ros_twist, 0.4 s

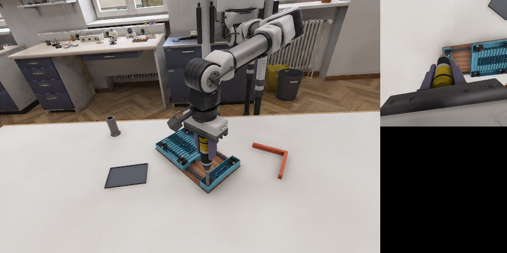R 844 -165 181, 1 -1 -100, -65 -76 0, 33. Base. Camera 1264 -155 573, -81 -9 -58, -5 100 -8

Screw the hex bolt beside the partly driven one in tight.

twist: {linear: {x: 0.001, y: 0.001, z: -0.002}, angular: {x: 0.00, y: 0.00, z: 0.00}}
gripper: {position: 0.024}
cmd_vel: {linear: {x: 0.000, y: 0.000}, angular: {z: 0.000}}
